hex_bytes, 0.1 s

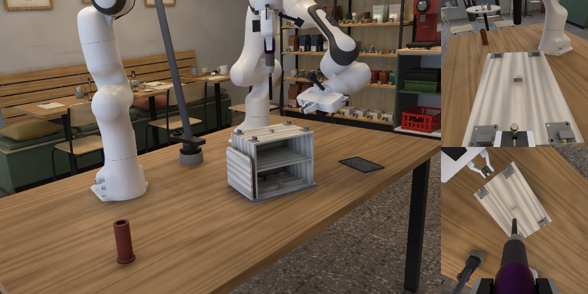R 153 100 1387, 0 100 0, -18 0 -98, 36. L 274 328 1436, -85 36 -38, -40 2 92, 2. Camera 1343, -2 30 96, 100 6 0

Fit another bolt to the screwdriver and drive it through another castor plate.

8007FF800800800800AA989D81290A7F58AD7F0FFF
